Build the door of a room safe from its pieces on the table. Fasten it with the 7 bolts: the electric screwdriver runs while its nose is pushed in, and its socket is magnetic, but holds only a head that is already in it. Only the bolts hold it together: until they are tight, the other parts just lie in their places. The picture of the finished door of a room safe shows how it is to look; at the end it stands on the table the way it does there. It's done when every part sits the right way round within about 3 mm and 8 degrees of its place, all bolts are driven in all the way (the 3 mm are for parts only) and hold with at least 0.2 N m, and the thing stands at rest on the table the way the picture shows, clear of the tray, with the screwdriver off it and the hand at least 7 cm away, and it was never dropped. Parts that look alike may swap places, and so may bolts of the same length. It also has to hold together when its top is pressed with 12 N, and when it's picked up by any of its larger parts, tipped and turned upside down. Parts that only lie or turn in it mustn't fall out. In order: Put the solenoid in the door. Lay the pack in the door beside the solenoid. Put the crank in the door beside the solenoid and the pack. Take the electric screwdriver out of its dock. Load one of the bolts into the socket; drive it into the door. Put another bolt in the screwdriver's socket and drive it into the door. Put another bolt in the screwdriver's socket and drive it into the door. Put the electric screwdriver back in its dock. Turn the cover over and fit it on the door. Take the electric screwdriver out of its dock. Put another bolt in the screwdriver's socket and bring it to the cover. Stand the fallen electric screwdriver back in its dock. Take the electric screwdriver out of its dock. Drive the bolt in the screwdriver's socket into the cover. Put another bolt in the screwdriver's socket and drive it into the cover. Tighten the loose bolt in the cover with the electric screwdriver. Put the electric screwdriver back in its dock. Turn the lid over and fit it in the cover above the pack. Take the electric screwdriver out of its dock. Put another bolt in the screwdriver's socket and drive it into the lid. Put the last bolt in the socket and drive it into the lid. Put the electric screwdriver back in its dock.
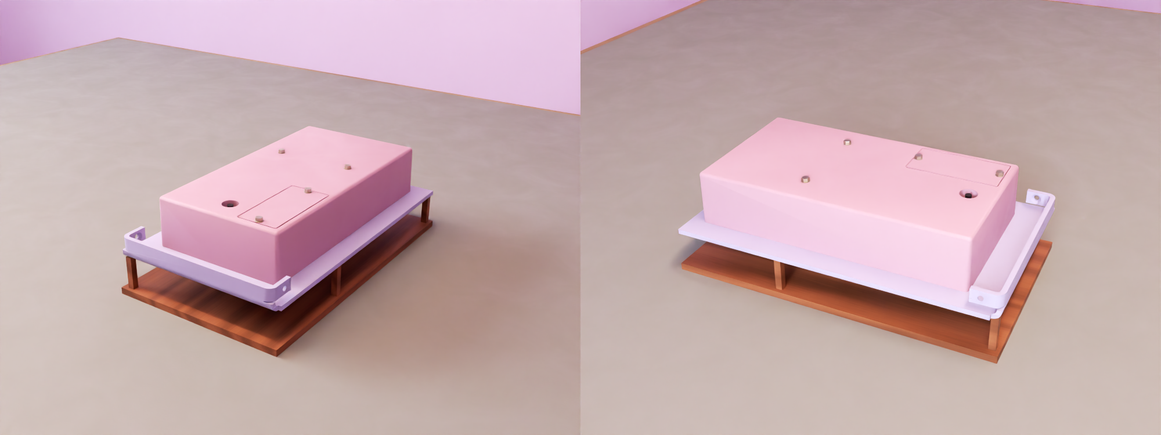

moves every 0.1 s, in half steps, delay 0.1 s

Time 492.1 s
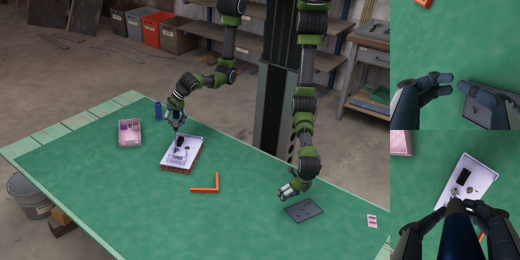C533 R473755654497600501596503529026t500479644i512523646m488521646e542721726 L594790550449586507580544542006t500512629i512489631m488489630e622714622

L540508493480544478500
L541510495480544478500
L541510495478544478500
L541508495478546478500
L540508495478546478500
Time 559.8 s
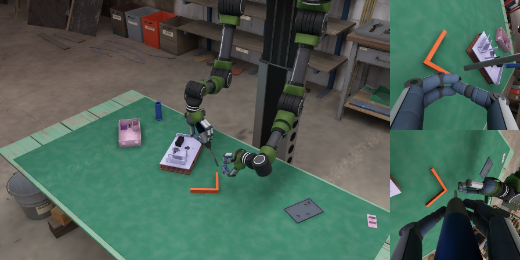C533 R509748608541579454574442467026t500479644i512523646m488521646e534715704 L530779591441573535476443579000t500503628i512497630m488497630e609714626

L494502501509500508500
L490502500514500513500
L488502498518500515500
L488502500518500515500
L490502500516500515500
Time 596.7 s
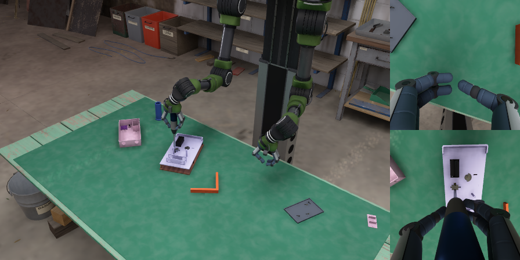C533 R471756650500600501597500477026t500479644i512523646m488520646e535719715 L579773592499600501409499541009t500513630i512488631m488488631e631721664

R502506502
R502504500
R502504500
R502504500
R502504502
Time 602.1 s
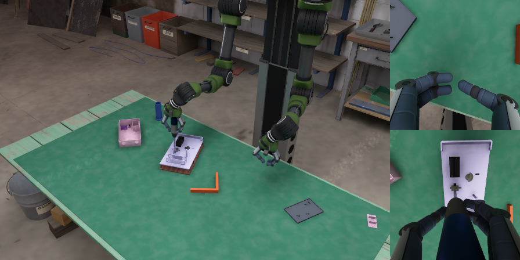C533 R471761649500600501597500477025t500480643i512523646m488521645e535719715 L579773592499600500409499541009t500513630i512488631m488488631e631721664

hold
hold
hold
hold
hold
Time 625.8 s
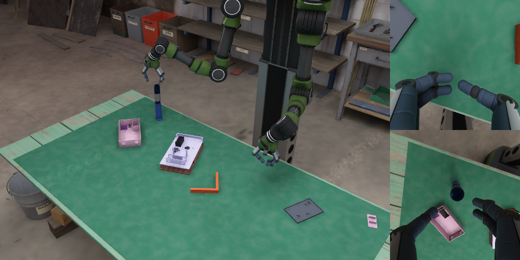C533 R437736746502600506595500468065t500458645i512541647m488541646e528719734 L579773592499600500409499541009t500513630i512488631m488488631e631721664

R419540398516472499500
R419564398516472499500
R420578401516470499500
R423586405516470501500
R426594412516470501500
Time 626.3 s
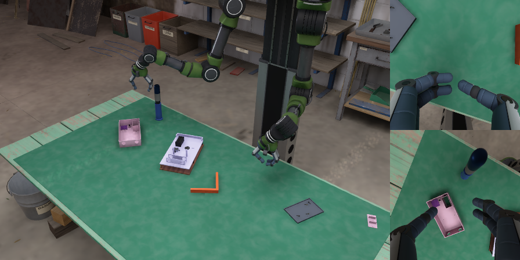C533 R421745727502598518599500486065t500458645i512541647m488541646e517716728 L578773592499600500409499541009t500513630i512488631m488488631e631721664

R432602417516472501500
R439608422516472501500
R446610429514472502500
R456604441512474502500
R467590458510478502500
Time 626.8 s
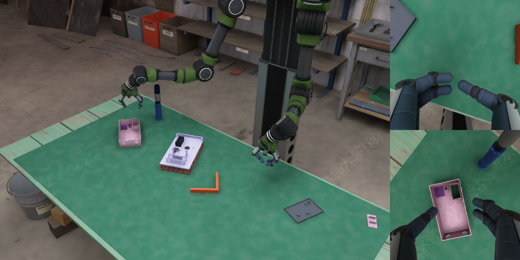C533 R407767710498595530600500507065t500458645i512541647m488541646e508712721 L578773592499600500409499541009t500513630i512488631m488488631e631721664

R477568470508484501500
R485546481
R492524488502494502500
hold
hold
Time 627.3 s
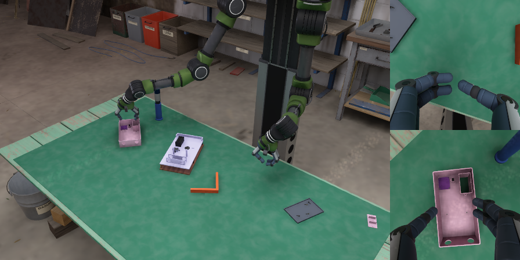C533 R403776706495594534599500514065t500458645i512541647m488541646e504709718 L578773592499600500409499541009t500513630i512488631m488488631e631721664

hold
hold
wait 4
Rt500497500i500503500m500503500
Rt500482500i500517500m500517500
Rt500465496i500539495m500538495
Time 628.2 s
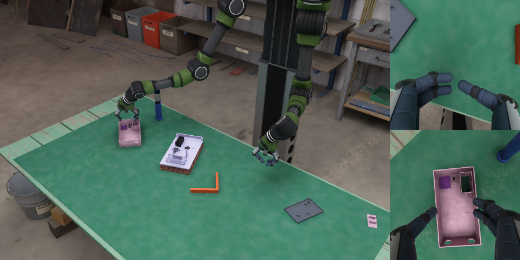C533 R403777705495594533599500515087t500447646i512551647m488551647e504709718 L579773592499600500409499541009t500513630i512488631m488488631e631721664

Rt500451486i500550486m500551486
Rt500458482i500539484m500539485
Ri500524487m500523487
Rt500488492i500513492m500512492
hold
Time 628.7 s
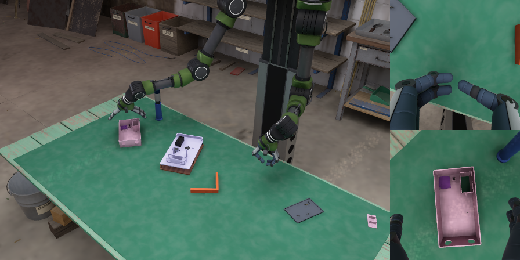C533 R403777705495594533599500515126t500399628i512600630m488600631e504709718 L579773592499600500409499541009t500513630i512488631m488488631e631721664

Ri500502498m500503498
hold
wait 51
R502502502t500506504i500494504m500494504
R501518508t500513509i500487508m500486508
R499540516i500487508m500488507
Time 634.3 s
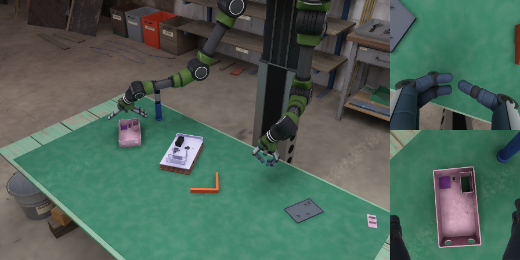C533 R403777705495594533599500515126t500400630i512599631m488599632e504709718 L579773592499600500409499541009t500513630i512488631m488488631e631721664

R498566524t500510507i500488508m500490506
R497580530502500500500t500508505i500496502m500493504
R498582532t500503502m500499501
R499574530t500506503i500496502m500496502
R500556522t500510505i500492505m500493504
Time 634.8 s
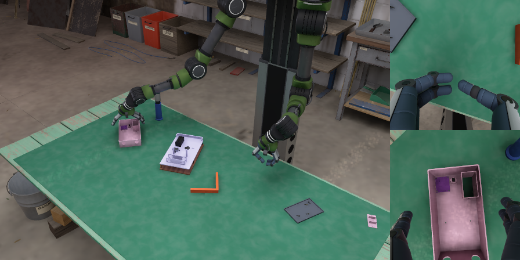C533 R402792711495594534599500515126t500414639i512586638m488586639e499706718 L578773592499600500409499541009t500513630i512488631m488488631e631721664

R503540517t500515507i500488506m500488506
Rt500513505
Rt500492496i500504498m500504498
R504502503
Rt500507501i500487503m500488503
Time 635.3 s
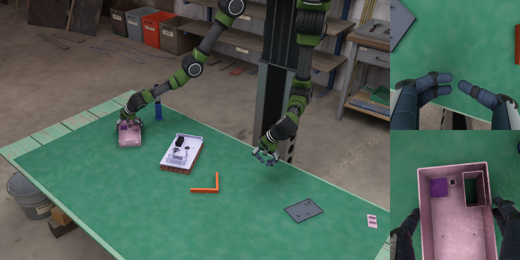C533 R402797713495594534599500515126t500422643i512579642m488579643e496705718 L579773592499600500409499541009t500513630i512488631m488488631e631721664

Rt500506503i500499502m500498502
Rt500499501i500502500m500501501
Rt500502502i500499502m500497502
Rt500509502i500498502m500497502
Rt500503502m500497502
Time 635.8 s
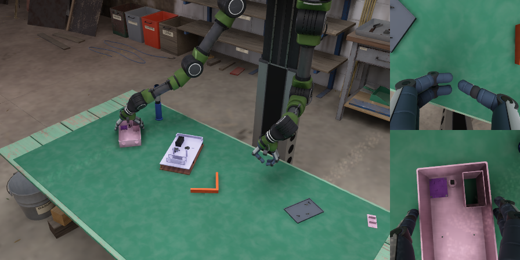C533 R402797713495594534599500515126t500427645i512576645m488574646e496705718 L578773592499600500409499541009t500513630i512488631m488488631e631721664

Rt500506500i500497501m500494501
Rt500499500i500495501
Rm500494500
Ri500494500m500501500
Ri500495500
Ri500495500
Rt500506502i500496501m500494501
Rt500516504i500489503m500486503
Rt500525505i500482504m500480504
R502498500t500526505i500479504m500481504
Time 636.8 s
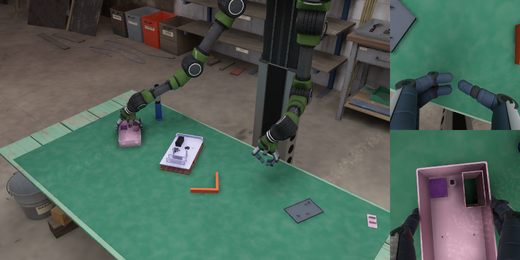C533 R402797713494594534599501515117t500432646i512567647m488567647e496705719 L579773592499600500409499541009t500513630i512488631m488488631e631721664

Rt500525503i500478503m500479503
hold
hold
Rt500524504
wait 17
R502486500 L495494503501502504500
R502468500 L484486509502504511500
R502442498496502497500 L469476517504508521500
R505418497493504495500 L455468525505512529500
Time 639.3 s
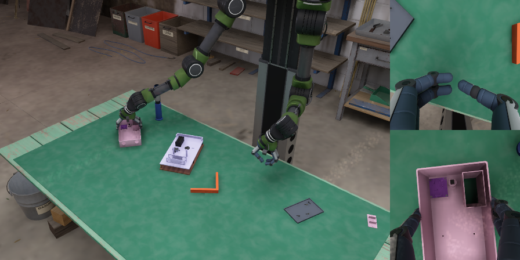C533 R402792713495594534599500514117t500433646i512566647m488567647e499706719 L575771594493600502410493543009t500513630i512488631m488488631e631721664

R514404488488510488500 L446462529507514538500
R530404477481514480500 L440458530509516542500
R545412465476516475500 L438456530508516544500
R561424454475518471500 L434456531508518544500
R568436447473518471500 L434456531508518544500
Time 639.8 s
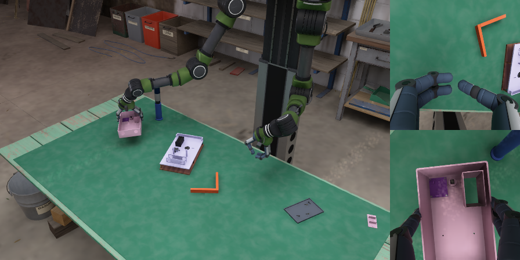C533 R409776707511597521599488506117t500433646i512566647m488567647e503709721 L562763600467594509421467551009t500513630i512488631m488488631e631721664

R575446442473516469500 L434454531508518544500
R577456443473516467500 L436454531510516544500
R576464440474514465500 L434456529510516544500
R576468440474514465500 L434456529510516544500
R580472437474512465500 L434456529508518544500
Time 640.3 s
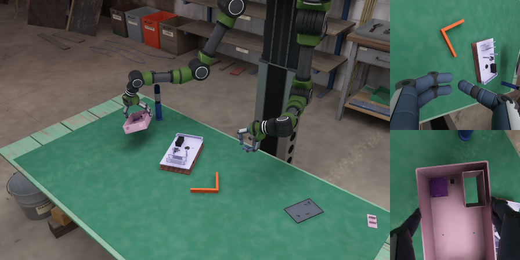C533 R423769697530595503595470500117t500433646i512566647m488566647e505710720 L550755605445582518438446556009t500513630i512488631m488488631e630721662

R583474435474510465500 L434456531508518544500
R585476436474508463500 L435458533508518544500
R583474435474508463500 L435460533509516542500
R582476437474506461500 L433460533509516542500
R580476437476504461500 L432460531508516544500
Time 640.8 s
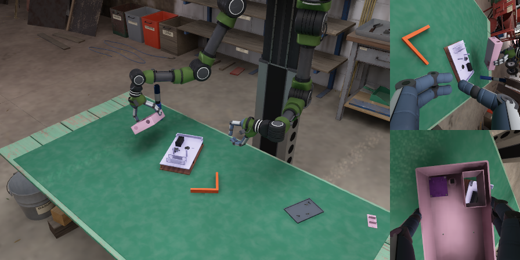C533 R441763682554583484584446503117t500433646i512566647m488566647e507711720 L534746612426560531465427558009t500513630i512488631m488488631e628721658

R580476437474502461500 L430460530508518544500
R580476437474502461500 L430460530508518544500
R580474437474500461500 L432462531509518542500
R582474437475498459500 L436468529509516540500
R583476435475496459500 L442474528508514536500
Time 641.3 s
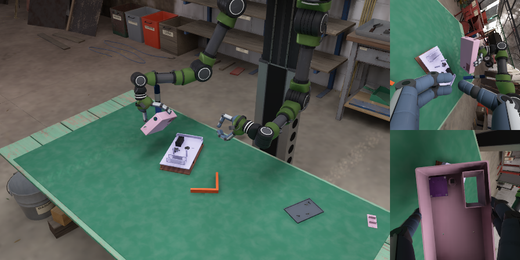C533 R455759671571565473569429512117t500433646i512566647m488566647e508711719 L521739618417537542492418557009t500513630i512488631m488488631e623721651

R583478435475496459500 L453484526505510527500
R581478435476494461500 L461492524503506517500
R581478435476492461500 L473498517
R581478431476490461500 L486500512
R583478432474490461500
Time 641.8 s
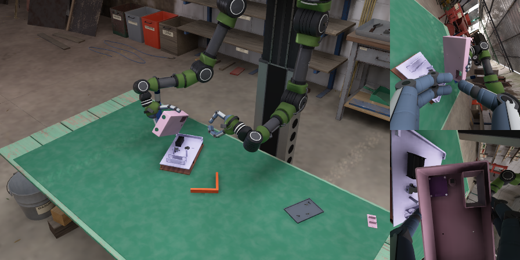C533 R471755658587539469548416527117t500433646i512566647m488566647e510711716 L513737622415526547505416555009t500513630i512488631m488488631e619720648

R583478432474490461500
R583478435474488463500
R582478437476486463500
R578480441478486466500
R571482446479486470500
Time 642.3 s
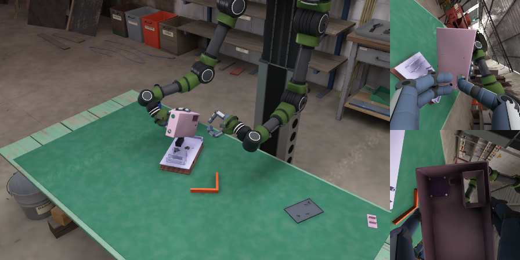C533 R487750645596511473522413544117t500433646i512566647m488566647e510711711 L513737622415526547505416555009t500513630i512488631m488488631e619720648

R561484452480488474500
R552486460483490479500
R540488470489492484500
R528490481492494488500
R518492489
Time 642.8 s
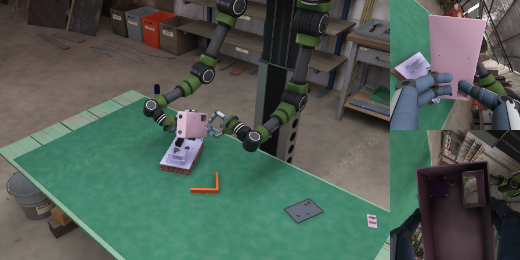C533 R497747637598494480506416553117t500433646i512566647m488566647e510709706 L513737622415526547505416555009t500513630i512488631m488488631e619720648

R511494494497500495500
hold
hold
R502498502
hold
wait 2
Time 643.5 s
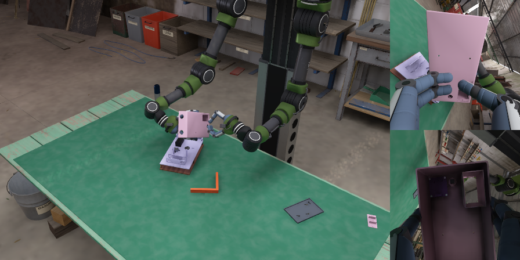C533 R498747636598492480505416554117t500433646i512566647m488566647e510709706 L513737622415526547505416555009t500513630i512488631m488488631e619720648

Rm500479503
hold
Lt500508505i500493505m500492505
R502498500 Lt500534514i500467514m500466514
Lt500565509i500439512m500439512
Lt500572495i500428496m500428496
Lt500555483i500447487m500447487
Li500471486m500471486
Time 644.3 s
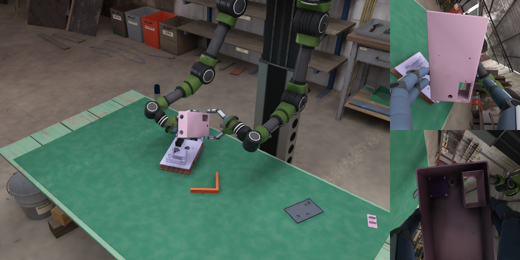C533 R498747636598492480505416555117t500433646i512566647m488566647e510709706 L513737622415526547505416555126t500584639i512420642m488420642e619720648

Lt500512492i500485490m500485490
Lt500504497
hold
hold
hold
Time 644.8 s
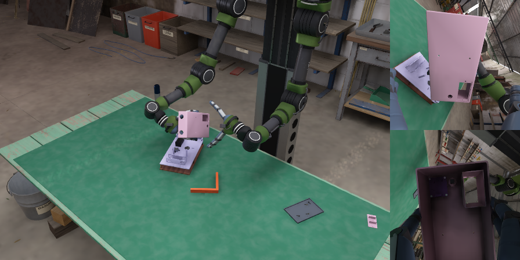C533 R498747636598492480505416554117t500433646i512566647m488566647e510709706 L513737622415526547505416555126t500603627i512398629m488398629e619720648

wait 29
Ri500479503
hold
hold
hold
L495502505t500491506i500509505m500509505
L482506511500498502500t500487509i500513508m500513508
L476508512t500487509i500512508m500512508
Lt500495504i500503502m500503502
L482504509500498500500t500493504i500506503m500506503
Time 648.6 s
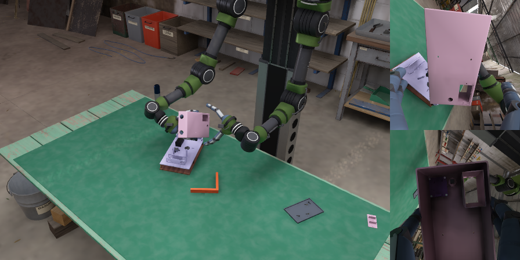C533 R498747636598492480505416554117t500433646i512566647m488566647e510709706 L510738623415525546505416555126t500590636i512410637m488410637e617720647

L473508515500496502500t500486507i500512506m500512506
L462512522500494502500t500478509i500518508m500518508
L455516526t500480508i500516507m500516507
L459516525500494502500t500506498i500498500m500498500
L468514523t500515494i500490496m500490496
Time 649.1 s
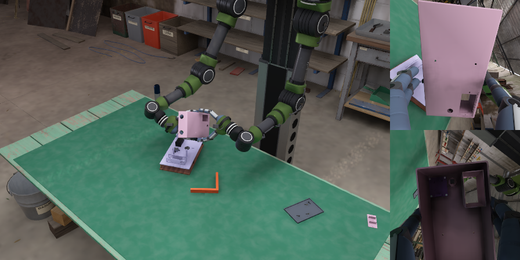C533 R498747636598492480505416555117t500433646i512566647m488566647e510709706 L503740627413524544504417555126t500570645i512427645m488426645e615720647

L479510515t500515494
hold
Rt500523504
L500498502m500499500
Lt500495503i500502502m500502502
Lm500503502
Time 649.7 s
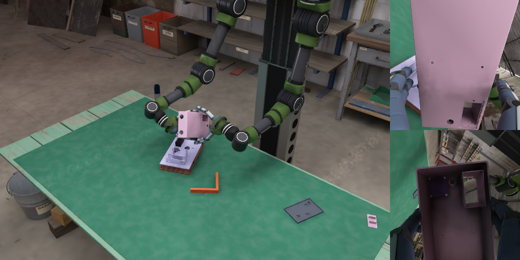C533 R498747636598492480505416555117t500432646i512566647m488566647e510709706 L500742628413524543504417555126t500585640i512417641m488416641e614720647

Lt500495503i500503502m500505503
Lt500496503i500505503m500505503
Lt500496503i500505503
Lt500494503i500504503m500504503
Lt500492501i500505502m500504502
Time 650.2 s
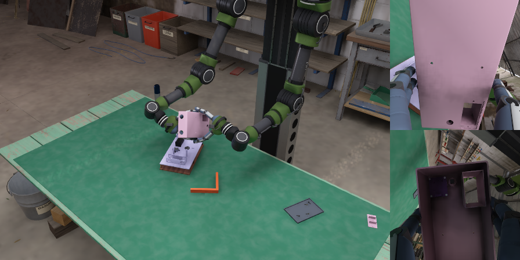C533 R498747636598492480505416555117t500432646i512566647m488566647e510709706 L500742628413524543504417555126t500577645i512422645m488422644e614720647

Li500506502m500506502
Lt500501500i500506501m500506501
Li500506500m500506500
Li500505500m500505500
Li500505500m500505500
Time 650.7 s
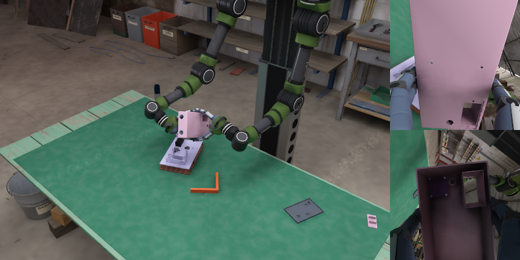C533 R498747636598492480505416555117t500432646i512566647m488566647e510709706 L500742628413524543504417555126t500575645i512432646m488432647e614720647

Li500505500m500505500
Lt500495502i500503501m500503501
Lt500485505i500510503m500509503
Lt500475507i500517504m500517504
Ri500480503 Lt500474506i500521504m500521504
Lt500476505i500522503m500521503
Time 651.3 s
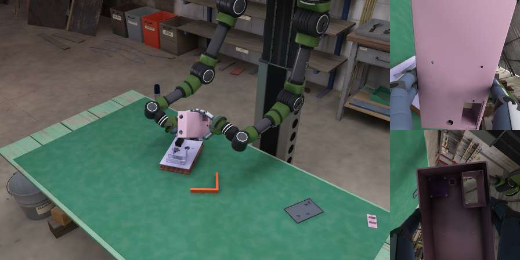C533 R497747636598492480504416555117t500432646i512566647m488566647e510709706 L500741628413524543504416555119t500570647i512434647m488434647e614720647

Lm500522503
Lt500478505
hold
hold
hold
hold
Lt500479505
hold
Li500522503
hold
hold
hold
hold
hold
hold
hold
hold
Rm500478503 Lm500522503
hold
hold
hold
hold
hold
hold
Lt500480505
Li500523503
hold
Li500522503
hold
hold
hold
Lm500522503
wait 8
Li500523503
Rt500516504i500486503m500485503
Rt500505501i500496501m500496501
Rt500499500i500501500m500501500 Lm500523503
Rt500498500i500502500m500502500
Rt500498500i500503500m500503500
Rt500497501i500504501m500504501 Lt500480504
Rt500488496i500512496m500512496
Rt500484492i500513494m500513494
Rt500490494 Lt500481505
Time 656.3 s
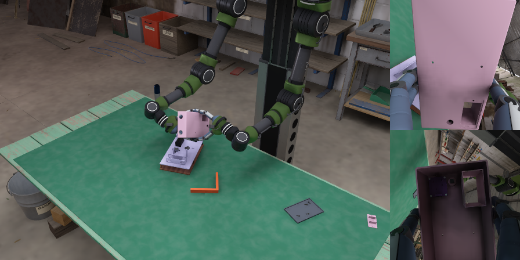C533 R498747636598492480505416555126t500421643i512576645m488576645e510709706 L500742628413524543504417555118t500570647i512434647m488434647e614720647

Rt500497498
hold
Li500522503m500522503
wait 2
L506498499
L518494493
L528490491500498498500
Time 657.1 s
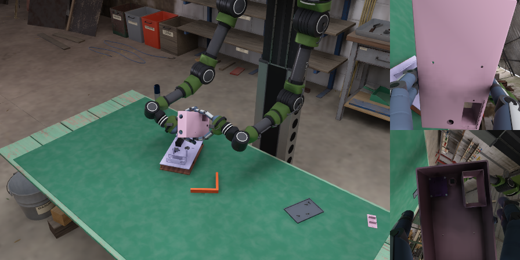C533 R498747636598492480505416555126t500415640i512584641m488584641e510709706 L500742628413524543504417555119t500571647i512435647m488435647e614720647

L527494499499494486500
R497498504 L514502511497488471500
R476500508 L498510524495482459500
R451502512501500504500t500506503i500495503m500495503 L482514533494480454500
R420504514508504512500 L473518536494478452500
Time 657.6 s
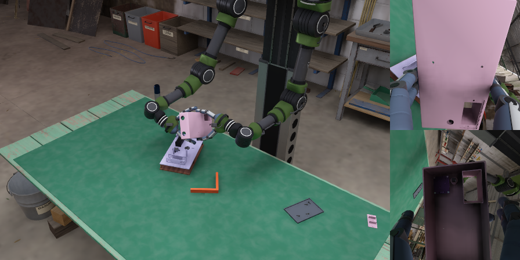C533 R495747637598492480505416555126t500416640i512583641m488583641e508707705 L502743630416541535484419556119t500571647i512435647m488435647e620721652

R401504511515508519500t500505503i500495503m500495503 L467518537494478452500
R388504502522512526500i500496503m500495503 L465518534494478452500
R383502494525514531500t500502502i500496503m500495503 L465518534494478452500
R381502485527516533500t500503502i500496502 L467518535494478452500
R379502485527516533500t500502501i500496502 L465516536494478452500
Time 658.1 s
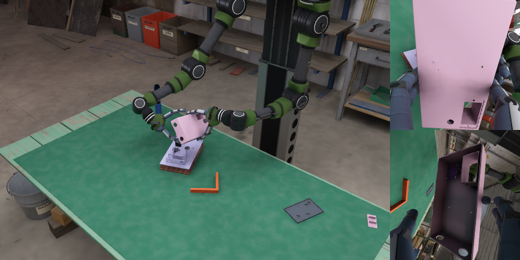C533 R473749637596510473522412542126t500422644i512576646m488575646e494697701 L496748637431569522451432555119t500571647i512435647m488435647e621721654

R378502503527516533500t500508503i500492503m500493503 L465516536494478452500
R381504528526516535500t500502501i500499500m500499500 L465516536494480454500
R398504559528516535500 L465516534494478452500
R418506583528516535500 L465516534494478452500
R447504604527516533500 L465518534494478452500
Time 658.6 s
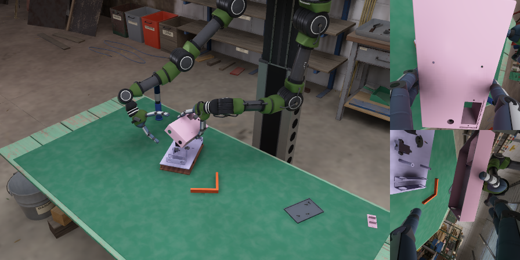C533 R452750640588534467543413525126t500425646i512573647m488573647e484689702 L489752642452587512427453549118t500571647i512435647m488435647e611720653

R471502615527516533500 L466520533494478452500
R496500623527516531500 L468524531494480452500
R519498623527516531500 L469526527494480454500
R535498622527516531500 L473528524494482456500
R546498618525514529500 L478528520495482460500
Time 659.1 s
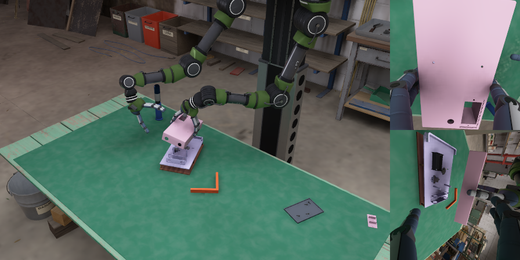C533 R447752663574559466563423504126t500425646i512574646m488574646e500706715 L483758648481598503410481538118t500571647i512436648m488436648e593715653

R549498604524512527500 L485526514495486469500
R547498590520510522500 L492524509496490477500
R539500568515508517500 L497522504
R530500548510506512500 L500520502
R517500527
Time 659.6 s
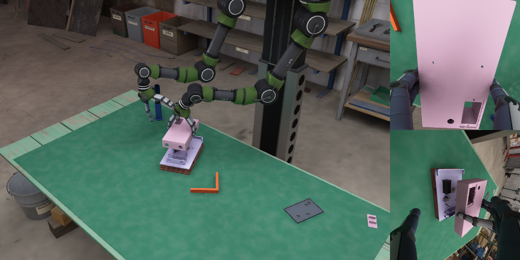C533 R454752682560574470575435488126t500425646i512574646m488574646e516715723 L481763650500600500405500531118t500571647i512436648m488436648e584711653

R510498514504500503500
hold
R504498501
hold
L504498501
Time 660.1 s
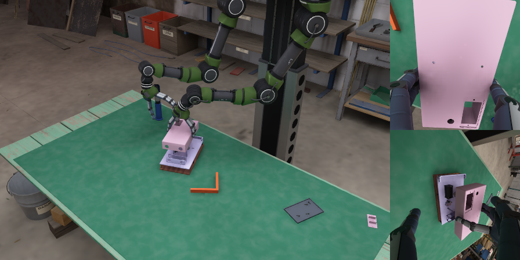C533 R456752684558576471576437486126t500425646i512574646m488574646e518716724 L480765650500600500405500531118t500571647i512436648m488436648e584711653

hold
hold
hold
hold
hold
hold
hold
hold
hold
hold
hold
hold
hold
hold
hold
hold
hold
hold
hold
hold
hold
hold
hold
hold
hold
hold
hold
hold
hold
hold
hold
hold
hold
hold
hold
hold
hold
hold
hold
hold
hold
hold
hold
hold
hold
hold
hold
hold
hold
hold
hold
hold
hold
Lt500481505
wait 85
L504508501
L506526501500498500500
L506546499
L508560499500498502500
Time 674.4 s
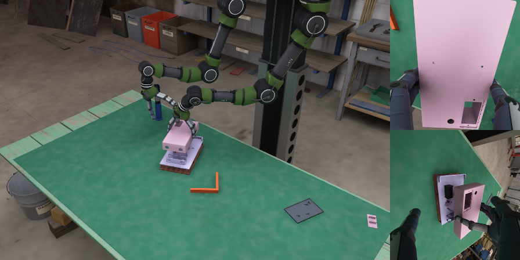C533 R456752684558576471576437486126t500425646i512574646m488574646e518716724 L481768651500600500405500531118t500571647i512436648m488436648e584711654

L508560499i500520503
L508554499
L506538501
hold
hold
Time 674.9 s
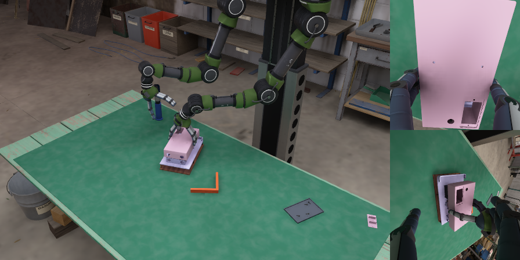C533 R456752684558576471576437486126t500425646i512574646m488574646e518716724 L482779650499600500405499530118t500571647i512436648m488436648e585711654

hold
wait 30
L502496500498500500500
L497494504493500495500
L495492507487500492500
L492490509484500487500
